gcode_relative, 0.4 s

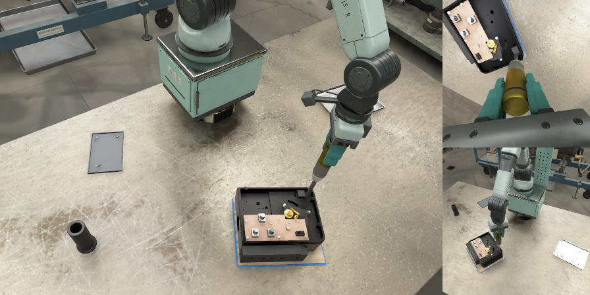R 468 7 239, 6 -5 -100, -70 71 -8, 33. Camera 662 -489 829, -46 40 -80, 57 82 8

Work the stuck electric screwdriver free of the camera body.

G91 G1 X1.3 Y0.6 Z5.6 A0.1 B0.6 C0.0 S0.0
